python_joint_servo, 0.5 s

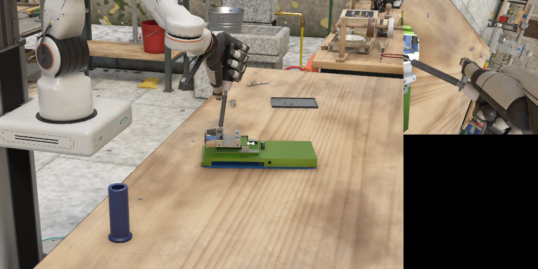R joints 23 10 119 -88 -88 -2, 595 35 952, 79 41 -45, -53 83 -18, 0, tips 93 135 113, 31 50 92, 8 50 79, -17 49 74, -40 56 85. Torso joints 412. Base. Camera 948 -1615 1415, -27 90 -34, 96 29 0
arm.servo_j([0.400, 0.175, 2.077, -1.528, -1.544, -0.039])
arm.gripper.move(0.000)
arm.move_thumb(0.093, 0.135, 0.113)
arm.move_index(0.031, 0.050, 0.092)
arm.move_middle(0.008, 0.050, 0.079)
arm.move_ring(-0.017, 0.049, 0.074)
arm.move_little(-0.040, 0.056, 0.085)
torso.move(0.412)
base.move(0.000, 0.000, 0.000)

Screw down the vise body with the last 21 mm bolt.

arm.servo_j([0.394, 0.176, 2.076, -1.535, -1.537, -0.033])
arm.move_thumb(0.091, 0.136, 0.113)
arm.move_index(0.031, 0.051, 0.089)
arm.move_middle(0.008, 0.053, 0.079)
arm.move_ring(-0.017, 0.050, 0.072)
arm.move_little(-0.040, 0.056, 0.084)
